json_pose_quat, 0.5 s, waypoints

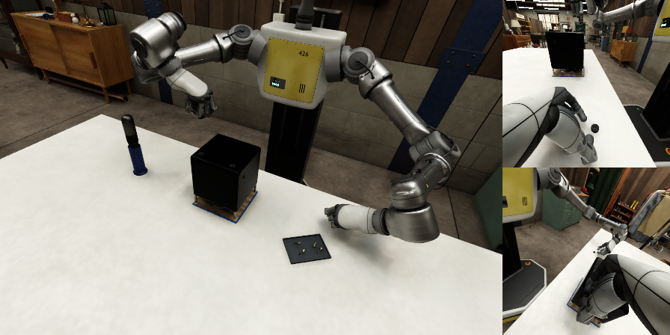R 537 -142 236, -19 -8 -98, -9 99 -6, 3, tips 18 38 122, 19 64 124, 7 48 69, -11 45 62. L 516 340 22, -56 -14 -82, -26 97 1, 15, tips 16 -29 122, 18 -73 124, 7 -47 80, -11 -43 71. Base. Camera 1117 276 599, -73 -30 -62, -43 90 7
{"right": {"position": [0.537, -0.142, 0.236], "rotation": [0.095, 0.044, -0.994, 0.034], "gripper": 0.003, "thumb": [0.018, 0.038, 0.122], "index": [0.019, 0.064, 0.124], "middle": [0.007, 0.048, 0.069], "ring": [-0.011, 0.045, 0.062]}, "left": {"position": [0.516, 0.340, 0.022], "rotation": [0.300, 0.125, -0.945, 0.033], "gripper": 0.015, "thumb": [0.016, -0.029, 0.122], "index": [0.018, -0.073, 0.124], "middle": [0.007, -0.047, 0.080], "ring": [-0.011, -0.043, 0.071]}, "base": [0.000, 0.000, 0.000]}

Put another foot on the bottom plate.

{"right": {"position": [0.539, -0.017, 0.222], "rotation": [0.013, 0.120, -0.993, 0.007], "gripper": 0.000, "thumb": [0.016, 0.043, 0.121], "index": [0.019, 0.059, 0.122]}, "left": {"position": [0.516, 0.340, 0.023], "rotation": [0.299, 0.125, -0.945, 0.032]}}
